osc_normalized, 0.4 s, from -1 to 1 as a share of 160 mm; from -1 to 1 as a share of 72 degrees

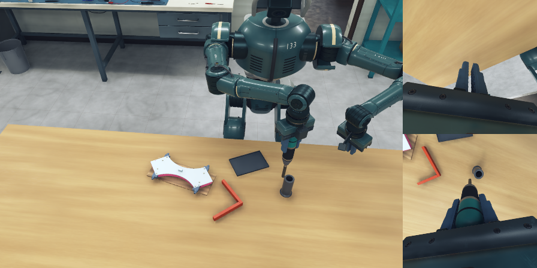R 513 53 300, -1 0 -100, -50 86 0, 36. L 394 304 172, -18 19 -97, -76 -64 1, 7. Base. Camera 1272 -123 1123, -69 -11 -72, -12 99 -4

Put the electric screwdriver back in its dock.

[0.000, 0.000, 0.000, 0.000, 0.000, 0.000, 0.53, 0.000, 0.000, 0.000, 0.000, 0.000, 0.000, 0.84, 0.006, 0.229, 0.000]
